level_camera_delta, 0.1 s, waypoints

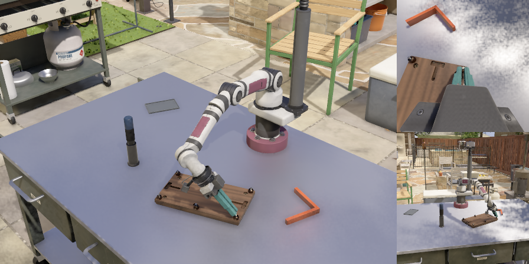R 79 1055 1225, 59 79 -15, -28 3 -96, 6. Camera 1114, -2 52 85, 100 3 0

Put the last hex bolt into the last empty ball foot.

R499506500500500500494
